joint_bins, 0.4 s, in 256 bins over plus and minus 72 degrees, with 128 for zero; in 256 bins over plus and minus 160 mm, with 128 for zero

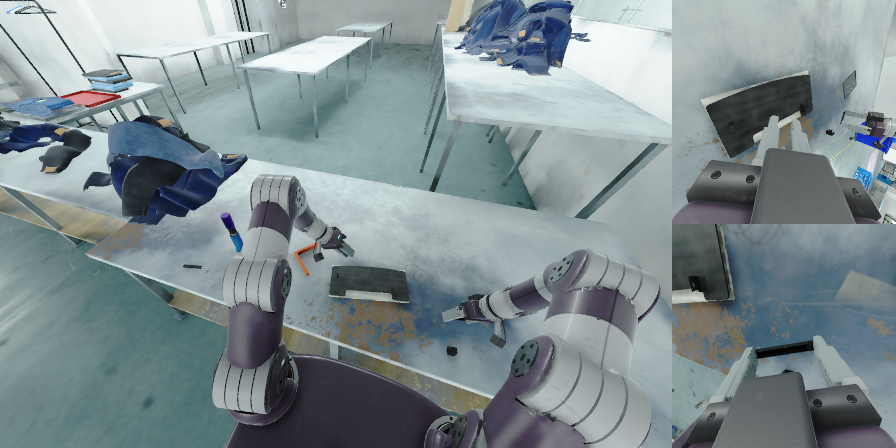R joints 24 38 29 92 41 31 -80, 433 -269 79, 8 33 -94, 34 -89 -29, 81. L joints 12 44 12 95 64 46 -72, 520 138 161, 19 -62 -76, -18 -78 60, 18. Torso joints 715. Base. Camera 21 25 833, 67 22 -71, 31 -95 0

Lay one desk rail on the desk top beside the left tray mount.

111 122 138 122 152 135 92 192 128 129 128 127 128 128 128 48 128 128 128 128
